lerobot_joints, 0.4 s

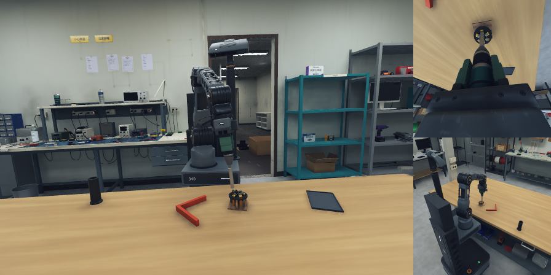R joints -18 4 112 6 58 -65, 435 140 221, 9 12 -99, -98 17 -7, 35. Torso joints 405. Base. Camera 1158 143 369, -98 -11 -15, -10 99 -4
{"j1.pos": -18.2, "j2.pos": 3.9, "j3.pos": 111.6, "j4.pos": 5.5, "j5.pos": 57.5, "j6.pos": -65.1, "grip.pos": 38, "t1.pos": 405.0, "forward.pos": 0.0, "left.pos": 0.0, "turn_left.pos": 0.0}

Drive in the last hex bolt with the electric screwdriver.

{"j1.pos": -18.1, "j2.pos": 3.9, "j3.pos": 112.2, "j4.pos": 5.8, "j5.pos": 56.7, "j6.pos": -66.2, "grip.pos": 0, "t1.pos": 405.1, "forward.pos": 0.0, "left.pos": 0.0, "turn_left.pos": 0.0}
